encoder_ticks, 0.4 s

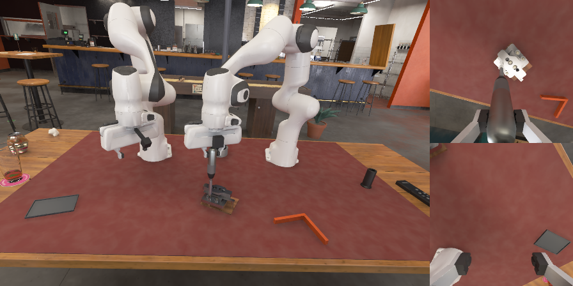R joints 38 -23 -38 157 -20 44 -28, 440 -343 221, 0 0 -100, 71 -71 0, 80. L joints 57 12 -11 118 3 50 -116, 460 -59 236, 0 0 -100, -34 94 0, 32. Camera 1167 -93 597, -91 5 -41, 3 100 6
2478,1782,1621,3833,1816,2547,1734,80,2700,2183,1920,3395,2082,2616,733,32

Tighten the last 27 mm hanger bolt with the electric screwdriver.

2478,1782,1621,3833,1817,2547,1734,80,2698,2189,1921,3397,2084,2608,731,0
